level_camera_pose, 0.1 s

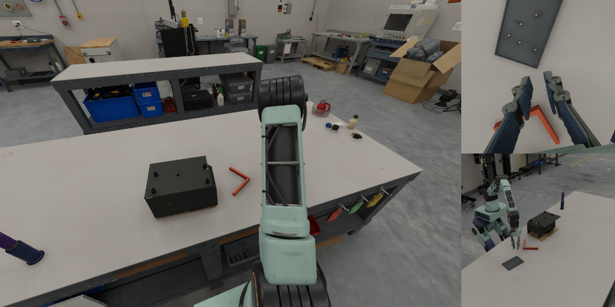R 193 589 642, 0 100 -3, 63 -2 -78, 22. Base. Camera 691, 0 65 76, 100 0 0
R548647410500600497563498422022 B500500500

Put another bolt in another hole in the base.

R552649412500600498542498409022
